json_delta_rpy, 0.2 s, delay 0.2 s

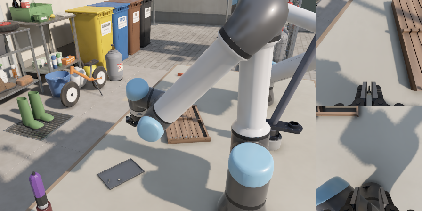R 219 -331 1023, -1 0 -100, 45 -89 0, 30. L 498 200 857, 20 -49 -85, -92 -39 1, 6. Camera 72 1046 1454, 34 -82 -47, -93 -38 -2

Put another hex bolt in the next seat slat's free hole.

{"left": {"position": {"x": -2.7, "y": -46.1, "z": 2.8}, "rotation": {"roll": 6.1, "pitch": 2.9, "yaw": 0.9}, "grip": 0.06}}
